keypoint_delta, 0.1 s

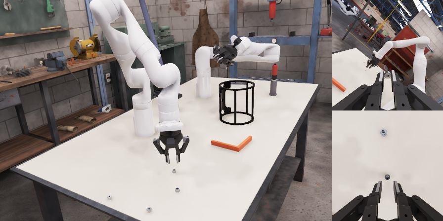R -17 520 936, 0 100 1, -100 0 1, 26. L 222 235 1316, -55 2 -84, -62 -68 39, 15. Camera 588, -3 34 94, 100 8 0

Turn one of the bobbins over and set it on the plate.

R500512502500500497500499497 L500501500505504497496494503
